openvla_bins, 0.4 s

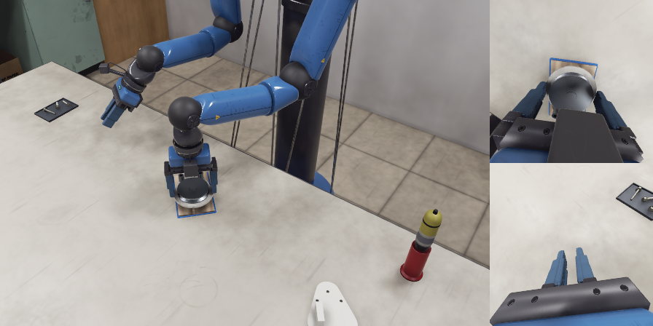R -400 -126 1310, -62 73 30, -37 -60 71, 21. L -130 63 1124, 0 77 64, -99 9 -11, 94. Base. Camera 818, 0 -76 -65

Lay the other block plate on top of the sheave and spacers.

128 128 128 128 128 128 56 128 127 127 128 128 128 255 128 128 128
